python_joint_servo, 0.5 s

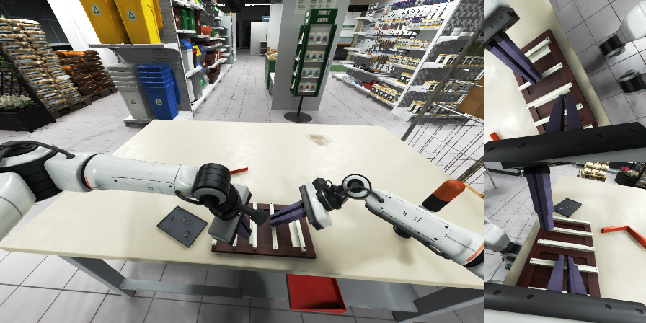R joints 50 46 -61 93 -76 60 -62, 468 -79 38, 0 75 -66, 100 0 0, 9. L joints 86 28 -97 116 -107 70 -18, 405 12 62, 17 -24 -96, -92 30 -24, 6. Torso joints 301. Base. Head 4 38. Camera 156 6 523, 79 5 -61, 7 -100 0
right.servo_j([0.865, 0.805, -1.072, 1.629, -1.322, 1.050, -1.077])
right.gripper.move(0.009)
left.servo_j([1.506, 0.494, -1.693, 2.025, -1.873, 1.215, -0.321])
left.gripper.move(0.006)
torso.move(0.301)
base.move(0.000, 0.000, 0.000)
head.move(0.069, 0.662)

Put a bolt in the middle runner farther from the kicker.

right.servo_j([0.864, 0.803, -1.076, 1.626, -1.326, 1.050, -1.075])
left.servo_j([1.419, 0.371, -1.596, 1.861, -1.731, 1.168, -0.133])
left.gripper.move(0.000)
